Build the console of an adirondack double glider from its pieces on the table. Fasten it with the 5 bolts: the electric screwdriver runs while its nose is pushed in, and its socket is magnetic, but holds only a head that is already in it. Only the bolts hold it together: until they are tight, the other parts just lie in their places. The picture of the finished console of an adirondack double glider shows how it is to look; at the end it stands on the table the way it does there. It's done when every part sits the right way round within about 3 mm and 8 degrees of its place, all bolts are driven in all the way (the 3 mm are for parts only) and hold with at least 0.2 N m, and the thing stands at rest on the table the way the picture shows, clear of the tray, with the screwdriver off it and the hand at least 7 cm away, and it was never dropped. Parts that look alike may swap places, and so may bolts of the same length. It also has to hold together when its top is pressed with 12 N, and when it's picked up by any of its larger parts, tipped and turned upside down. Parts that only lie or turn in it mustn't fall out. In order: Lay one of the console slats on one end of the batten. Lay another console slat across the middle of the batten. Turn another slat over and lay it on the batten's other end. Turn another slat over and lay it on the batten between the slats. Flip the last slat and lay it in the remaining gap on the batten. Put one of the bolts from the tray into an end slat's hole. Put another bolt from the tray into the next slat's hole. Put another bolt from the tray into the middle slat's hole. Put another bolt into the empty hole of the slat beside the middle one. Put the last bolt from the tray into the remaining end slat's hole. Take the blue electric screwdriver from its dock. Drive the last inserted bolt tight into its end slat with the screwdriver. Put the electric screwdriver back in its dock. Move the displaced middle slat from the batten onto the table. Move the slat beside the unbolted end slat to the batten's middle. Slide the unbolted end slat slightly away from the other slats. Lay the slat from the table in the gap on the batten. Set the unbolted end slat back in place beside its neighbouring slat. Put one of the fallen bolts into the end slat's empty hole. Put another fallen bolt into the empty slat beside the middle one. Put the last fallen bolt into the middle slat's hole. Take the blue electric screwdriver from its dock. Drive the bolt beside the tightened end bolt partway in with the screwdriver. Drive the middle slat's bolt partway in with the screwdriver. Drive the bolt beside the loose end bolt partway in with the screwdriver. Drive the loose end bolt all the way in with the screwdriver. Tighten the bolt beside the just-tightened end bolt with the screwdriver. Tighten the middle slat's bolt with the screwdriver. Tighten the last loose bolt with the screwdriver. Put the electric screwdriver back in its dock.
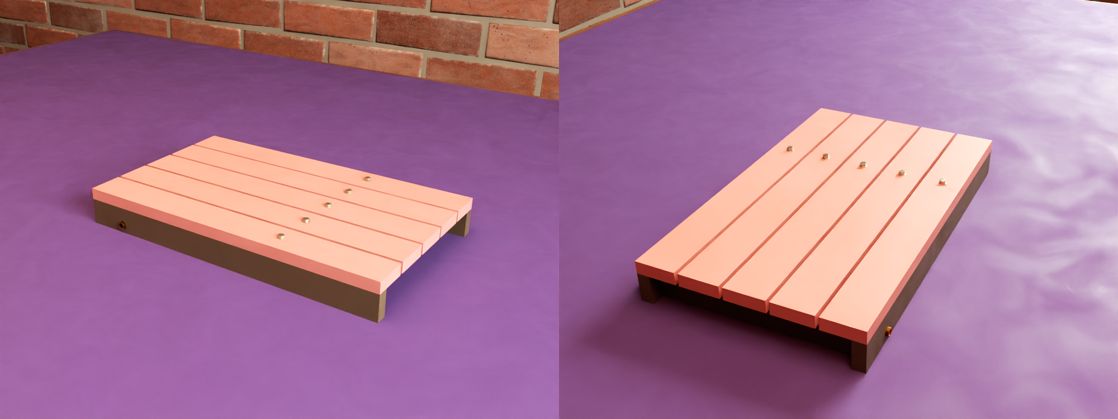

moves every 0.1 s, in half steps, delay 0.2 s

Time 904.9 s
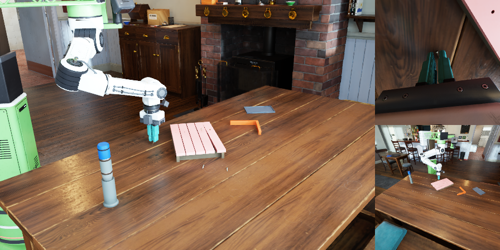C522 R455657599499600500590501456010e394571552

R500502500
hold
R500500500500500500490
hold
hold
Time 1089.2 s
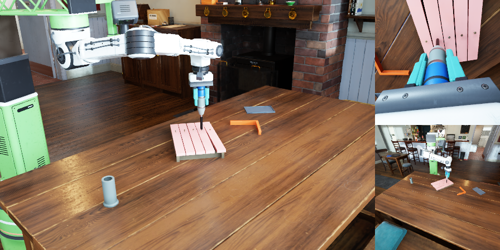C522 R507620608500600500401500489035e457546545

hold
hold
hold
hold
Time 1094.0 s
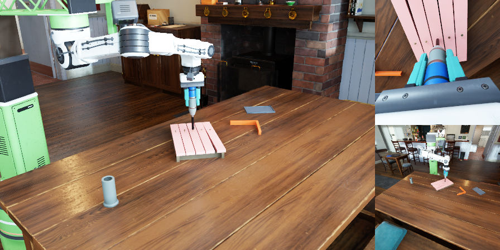C522 R498620607500600500401500489035e452544540

hold
hold
hold
hold
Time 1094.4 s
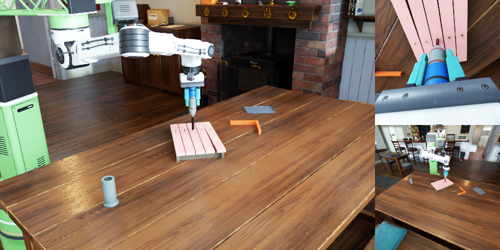C522 R498620607500600500401500489035e453544540

hold
hold
hold
hold
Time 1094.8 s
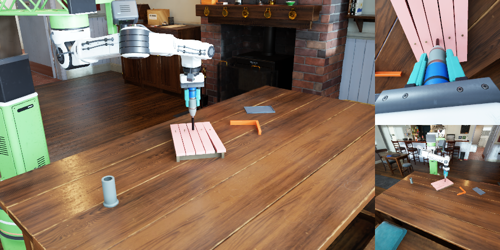C522 R498621607500600500401500489035e453544540

hold
hold
hold
hold
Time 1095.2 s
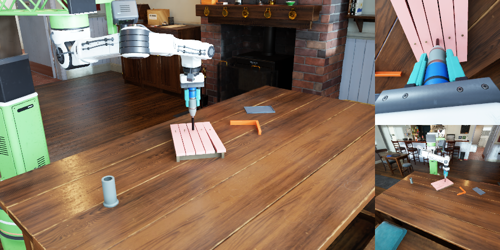C522 R498621607500600500401500489035e453544540

hold
hold
hold
hold
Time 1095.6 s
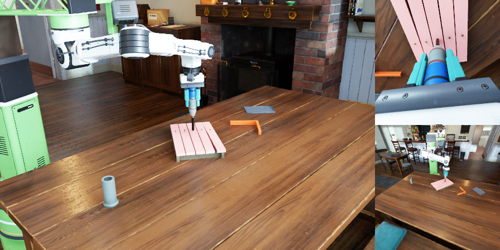C522 R498621607500600500401500489035e453544540

hold
hold
R500500500
R500494500
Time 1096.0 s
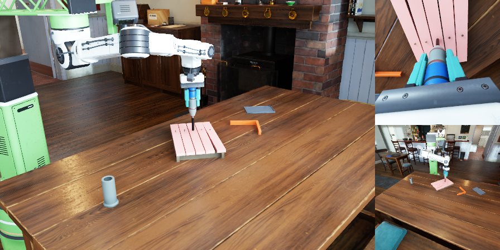C522 R498621607500600500401500489035e453544540

R497490500
R494484500
R485480498
R473486497
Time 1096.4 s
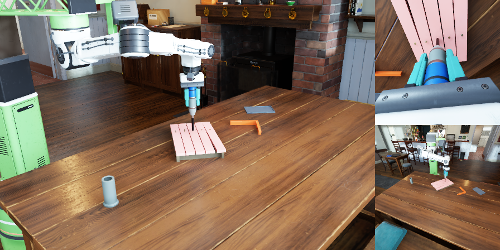C522 R497620606500600500401500489035e452544540

R466494498
R465496497
R470498497
R480502499
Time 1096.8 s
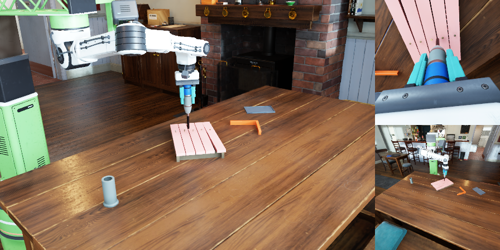C522 R492617606500600500401500489035e450541538

R492504500
R497504500
R500504500
R500504500
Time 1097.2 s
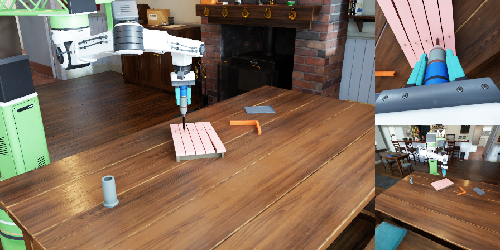C522 R488618606500600500401500489035e448541536

R499506499
R499506499
R500508500
R500512500
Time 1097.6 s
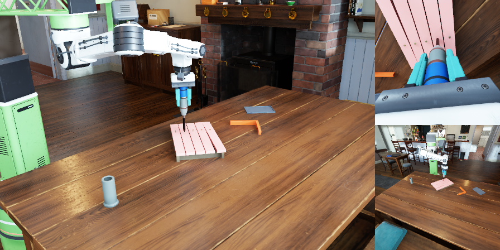C522 R488619605500600500401500489035e449542536

R499512501
hold
hold
hold
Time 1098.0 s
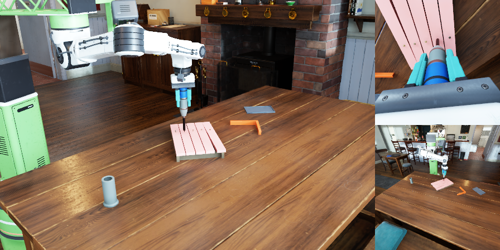C522 R488620606500600500401500488035e449542536

hold
hold
hold
hold
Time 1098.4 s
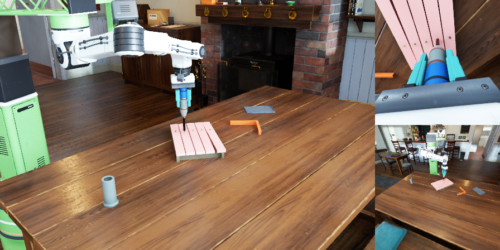C522 R488621606500600500401500489035e449542536

hold
hold
hold
hold
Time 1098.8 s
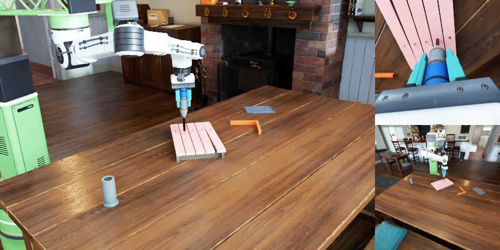C522 R488621606500600500401500489035e449542536

hold
hold
hold
hold
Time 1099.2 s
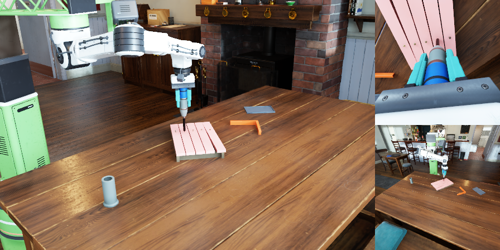C522 R488621606500600500401500489035e449542536

hold
hold
hold
hold
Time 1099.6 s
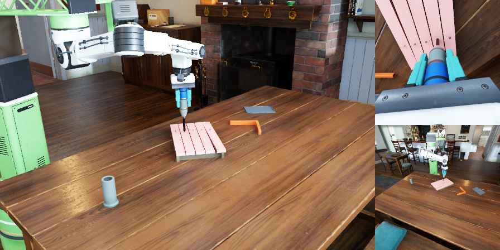C522 R488621606500600500401500489035e449542536

hold
R499504501
R499498501
R497490500
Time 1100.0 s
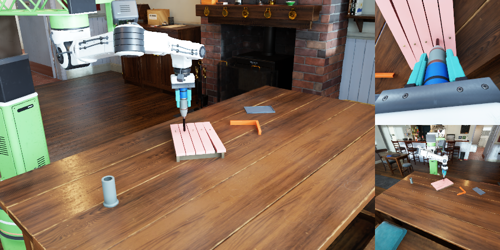C522 R488621606500600500401500489035e449542536

R494484500
R487480498
R475482499
R468492497
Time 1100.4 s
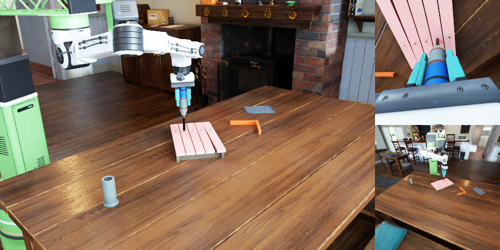C522 R488619605500600500401500489035e448541536

R468496497
R470500497
R479500497
R487502498
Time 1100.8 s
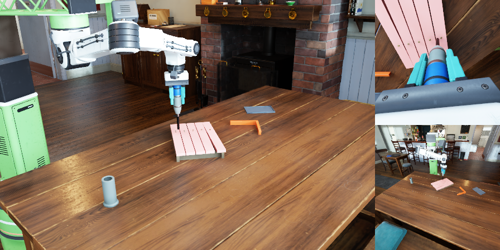C522 R481617605500600500401500489035e445539534

R496504498
R497504500
R500504500
R500504500
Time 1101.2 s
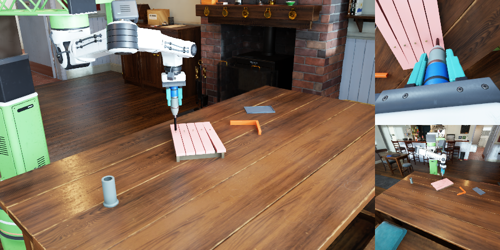C522 R479619604500600500401500489035e444539533

R500508500
R499512501
R499514501
R499512499
